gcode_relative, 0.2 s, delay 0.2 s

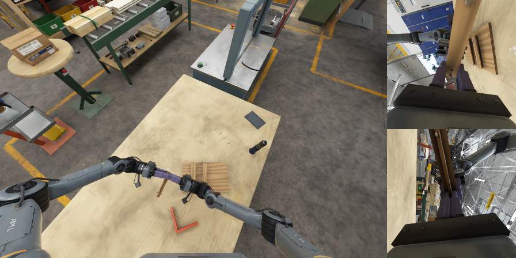R 299 133 163, 35 91 24, -46 -6 89, 5. L 307 152 168, -22 -96 -20, 46 8 -88, 28. Base. Head 0 64. Camera 222 0 930, 44 0 -90, 0 -100 0

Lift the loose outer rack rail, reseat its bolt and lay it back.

T1 G91 G1 X0.0 Y1.0 Z1.0 A0.0 B0.0 C0.0 S6.7
T2 G91 G1 X0.0 Y0.0 Z0.0 A0.0 B0.0 C0.0 S0.0
